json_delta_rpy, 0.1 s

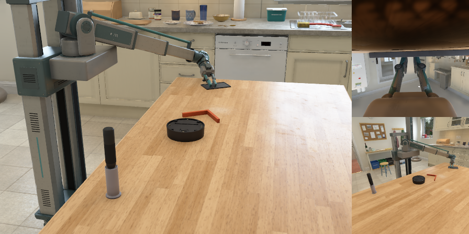R 583 531 22, 44 -77 -47, 87 49 0, 15. Base. Camera 954 -1681 674, -24 90 -36, 97 25 -2

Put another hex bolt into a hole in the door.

{"arm": {"grip": 0.01}}
